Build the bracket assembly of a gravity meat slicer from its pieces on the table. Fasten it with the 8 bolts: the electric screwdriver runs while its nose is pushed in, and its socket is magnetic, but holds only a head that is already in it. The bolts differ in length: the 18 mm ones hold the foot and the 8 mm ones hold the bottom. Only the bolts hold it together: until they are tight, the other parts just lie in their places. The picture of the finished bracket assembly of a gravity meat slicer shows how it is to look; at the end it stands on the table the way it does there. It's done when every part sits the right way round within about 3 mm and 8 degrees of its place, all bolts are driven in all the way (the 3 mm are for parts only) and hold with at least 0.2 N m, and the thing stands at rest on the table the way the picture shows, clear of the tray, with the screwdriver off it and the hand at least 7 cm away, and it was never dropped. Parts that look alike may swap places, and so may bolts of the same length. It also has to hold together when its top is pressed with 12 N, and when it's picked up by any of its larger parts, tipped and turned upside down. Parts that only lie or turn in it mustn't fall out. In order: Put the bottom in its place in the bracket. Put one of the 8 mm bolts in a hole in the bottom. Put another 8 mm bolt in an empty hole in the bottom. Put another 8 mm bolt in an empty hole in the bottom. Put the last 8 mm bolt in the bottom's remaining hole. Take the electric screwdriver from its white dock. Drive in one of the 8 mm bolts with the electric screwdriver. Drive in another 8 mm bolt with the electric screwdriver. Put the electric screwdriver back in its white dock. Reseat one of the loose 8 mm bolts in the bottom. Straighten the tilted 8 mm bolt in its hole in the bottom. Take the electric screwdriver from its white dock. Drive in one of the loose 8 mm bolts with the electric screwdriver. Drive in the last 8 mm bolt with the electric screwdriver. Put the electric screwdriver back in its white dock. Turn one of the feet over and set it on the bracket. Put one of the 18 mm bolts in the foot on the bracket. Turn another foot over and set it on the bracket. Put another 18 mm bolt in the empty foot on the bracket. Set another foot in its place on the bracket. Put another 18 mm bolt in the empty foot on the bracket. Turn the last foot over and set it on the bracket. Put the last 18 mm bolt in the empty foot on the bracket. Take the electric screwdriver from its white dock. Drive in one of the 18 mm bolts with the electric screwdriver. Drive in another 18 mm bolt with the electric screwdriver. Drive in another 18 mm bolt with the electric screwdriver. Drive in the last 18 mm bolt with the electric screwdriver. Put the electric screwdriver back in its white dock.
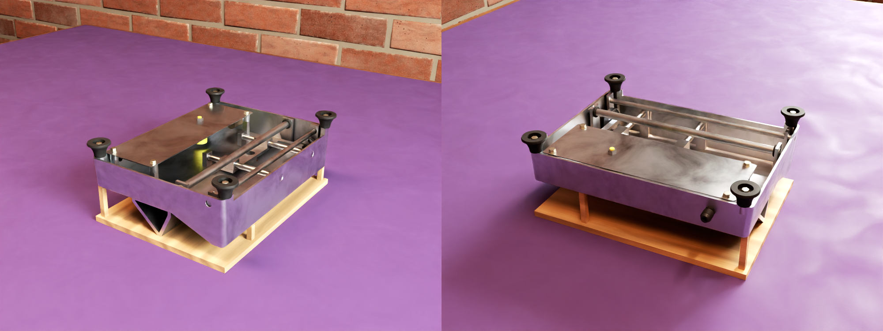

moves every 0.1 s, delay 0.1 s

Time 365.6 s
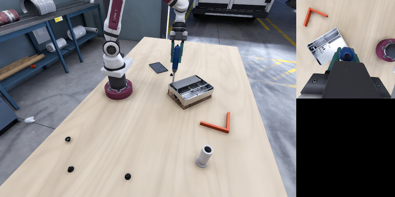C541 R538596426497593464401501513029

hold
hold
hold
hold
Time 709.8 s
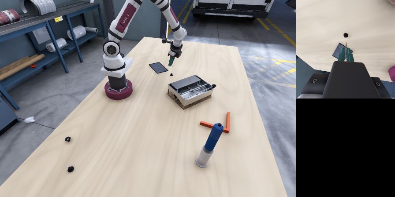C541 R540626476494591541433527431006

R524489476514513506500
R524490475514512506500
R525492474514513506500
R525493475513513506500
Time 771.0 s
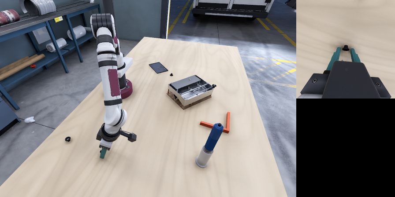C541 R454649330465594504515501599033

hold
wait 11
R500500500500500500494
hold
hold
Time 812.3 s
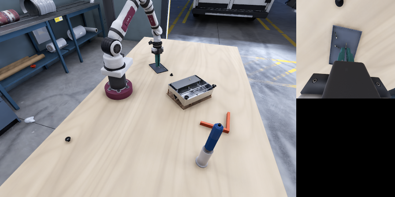C541 R520646507507599491414501449006

hold
hold
hold
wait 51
R501494499
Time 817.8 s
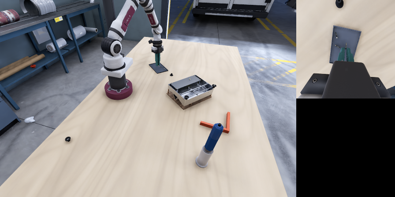C541 R520644507507599491414501449006

R502483498501501500500
R508477494503504501500
R516479488507509502500
R521483482510512503500
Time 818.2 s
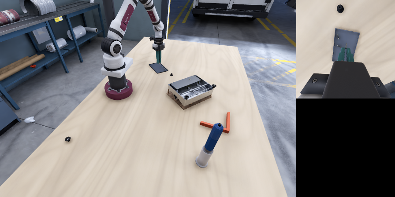C541 R524636504505600496411503454006

R523486478511514502500
R524487476512515501500
R524488475512515501500
R524489474512515501500
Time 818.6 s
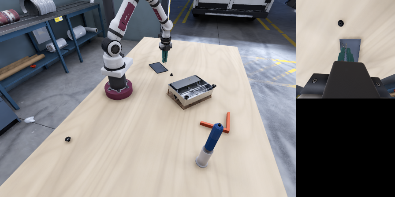C541 R534631495503599514403507475006

R523490473512515500500
R521490471513515499500
R520490469513515499500
R519490467512515498500
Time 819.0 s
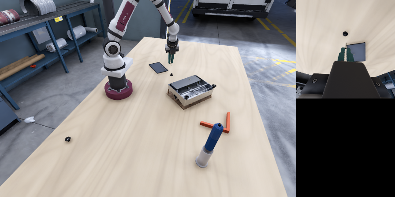C541 R542627484507595529401509495006

R517491466512516498500
R516491466512516497500
R516491466512515497500
R515491466512515497500
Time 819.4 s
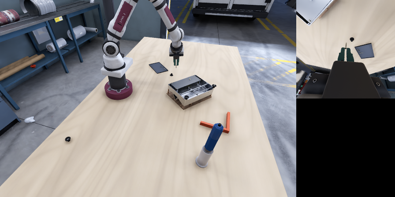C541 R549622470519588544402511519006

R514492465512515496500
R512492464511515495500
R510492464511515495500
R509492464511515495500
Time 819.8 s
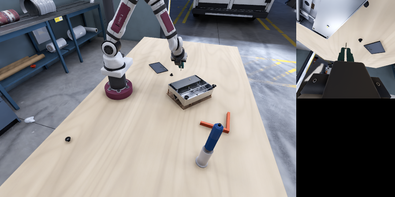C541 R555618453536576554411511544006

R508493463511515494500
R507494462511515494500
R505495460511515493500
R502495461511515493500
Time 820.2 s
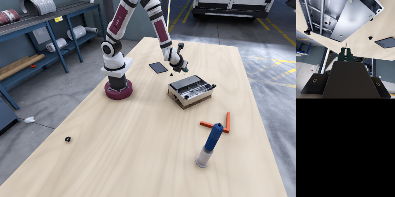C541 R558616438552565556422510562006

R501495461510516493500
R499496462510516492500
R498497462510515491500
R496497461510515491500
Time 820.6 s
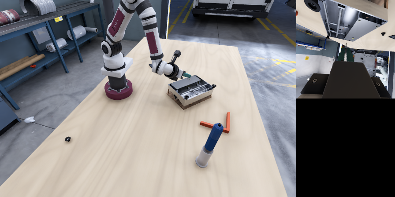C541 R557613422571549550439507579006

R495496460509515491500
R494496461508515491500
R493497464508514491500
R493503471507512492500
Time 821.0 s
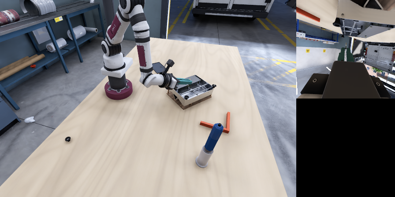C541 R555612405586533539458504591006

R495510480505508494500
R497514489503505496500
R498514495
R499512499
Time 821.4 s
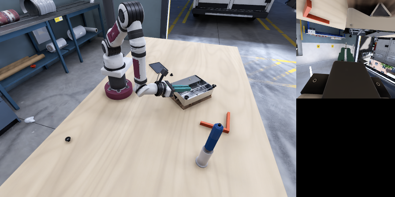C541 R553616397592523531468501595006

R499509501
R499507501
R499505501
R500503501
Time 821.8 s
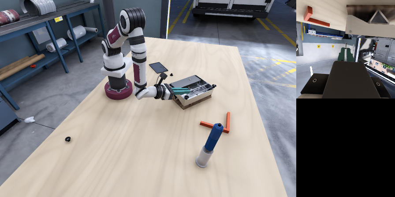C541 R553619397592523531468501595006

R500502501
R500502500
R501502500
hold
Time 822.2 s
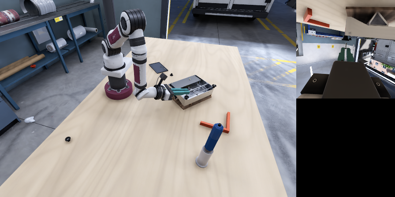C541 R553620397592523531468501595006

R500501500
hold
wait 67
R500502499
R500504498
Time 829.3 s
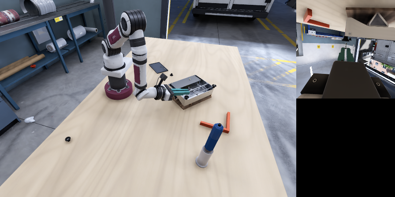C541 R553621397592523531468501595006

R500504498
R500503498
hold
hold
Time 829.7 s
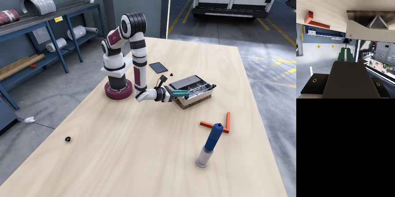C541 R553622396592523531468501595006

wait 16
R500501500
R500502500501500500500
R500502500
hold
R500501500
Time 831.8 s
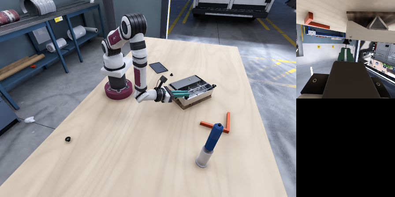C541 R553623396592523531468500595006

hold
R500501500
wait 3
R500501500
hold
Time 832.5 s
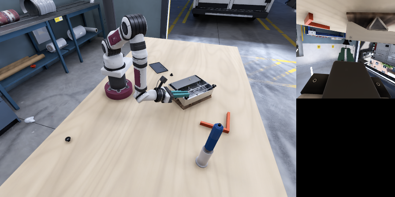C541 R553623396592523531468500595006

hold
hold
R500501500
hold
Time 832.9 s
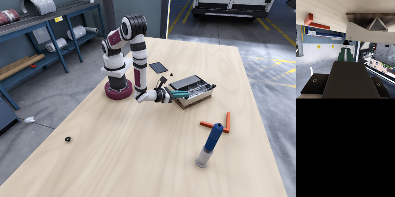C541 R553623396592523531468500595006

hold
hold
hold
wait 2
R500502500
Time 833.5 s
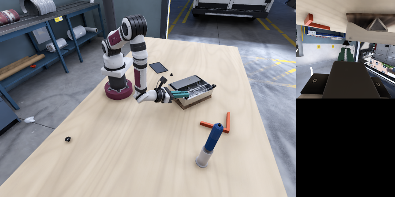C541 R553624396592523531468500595006

R500503500
R500503500
R500502500
R500502500
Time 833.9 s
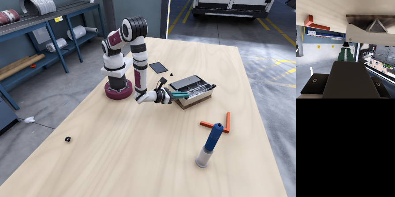C541 R553625396592523531468500595006

R500502500
hold
hold
hold
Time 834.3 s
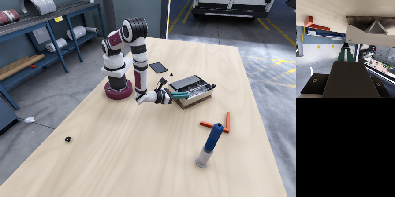C541 R553625396592523531468500595006

R500501500
hold
hold
hold
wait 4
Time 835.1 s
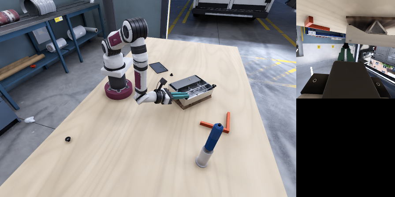C541 R553626396592523531468500595006

R499501500
hold
R499500500
R500500500
hold
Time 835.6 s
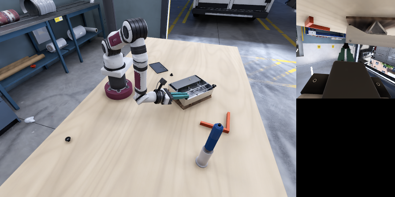C541 R553626396592523531468500595006

R501501500
hold
R501501501
hold
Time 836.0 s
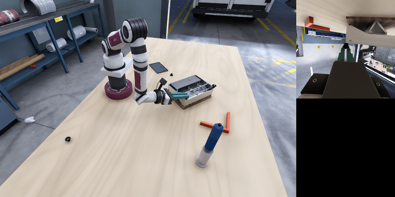C541 R553626396592523531468500595006

R501501502
R500501502
hold
R499500501
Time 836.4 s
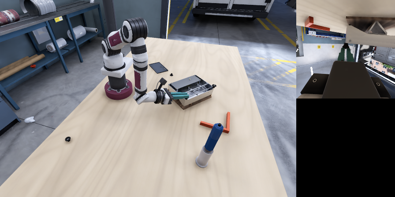C541 R553626396592523531468500595006

hold
R499501500
hold
R500501500
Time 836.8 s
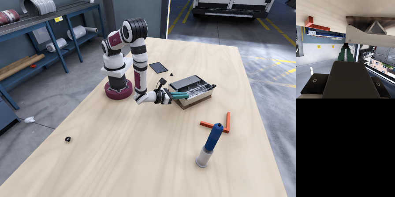C541 R553626396592523531468500595006

hold
hold
R500500500
hold
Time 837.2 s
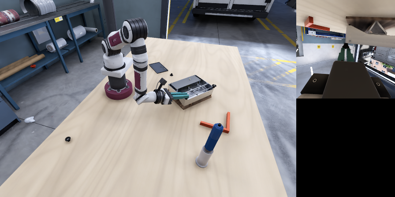C541 R553626396592523531468500595006

R500501500
hold
hold
hold
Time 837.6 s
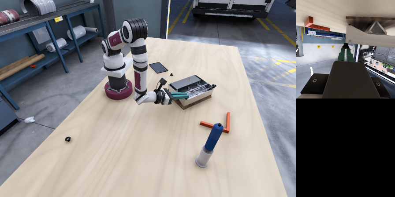C541 R553626396592523531468500595006

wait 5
R499500500
hold
R499501500
hold
hold
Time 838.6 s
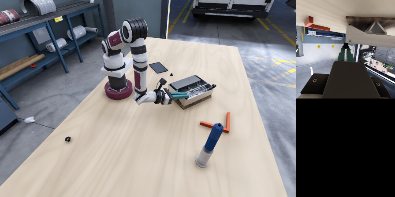C541 R553626396592523531468500595006

hold
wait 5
R500500500
hold
hold
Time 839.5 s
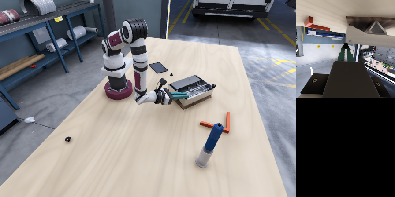C541 R553626396592523531468500595006

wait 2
R500499500500500500514
R500499500500500500504
R500500500
hold
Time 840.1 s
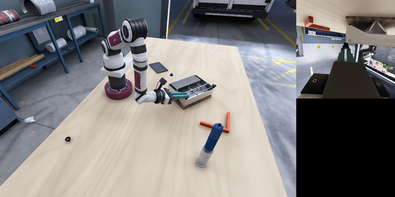C541 R553625396592523531468500595013

R500500500500500500494
hold
hold
hold
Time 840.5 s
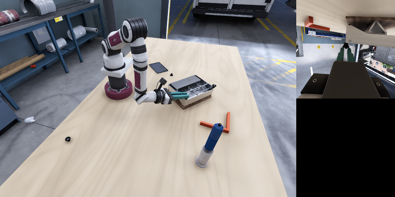C541 R553626396592523531468500595010

hold
R500500500500500500503
R500500500500500500503
R500500500500500500497
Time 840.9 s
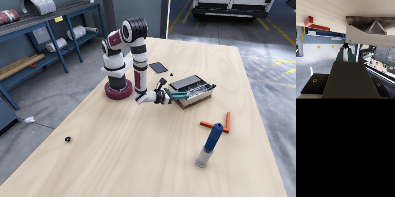C541 R553626396592523531468500595013

hold
hold
hold
hold
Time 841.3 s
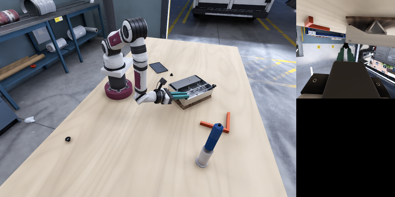C541 R553626396592523531468500595010

hold
hold
hold
hold
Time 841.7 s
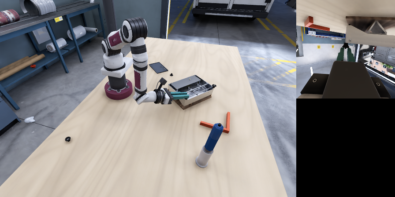C541 R553626396592523531468500595010

hold
hold
hold
hold
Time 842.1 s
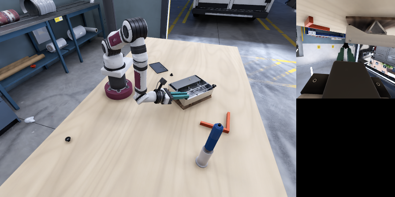C541 R553626396592523531468500595010

hold
hold
hold
hold
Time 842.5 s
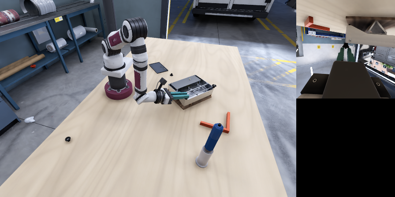C541 R553626396592523531468500595010

hold
hold
hold
hold
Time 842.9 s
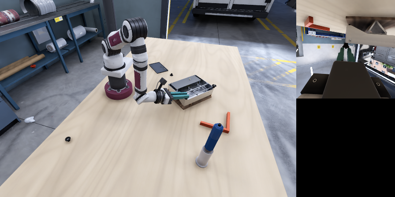C541 R553626396592523531468500595010

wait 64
R501499500
R501497499
R500495499
R500494500
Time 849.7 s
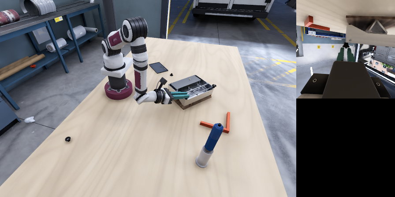C541 R553625396592523531468500595010

R500489500
R500484500500500500526
R491483497501502501500
R479486492501505502500
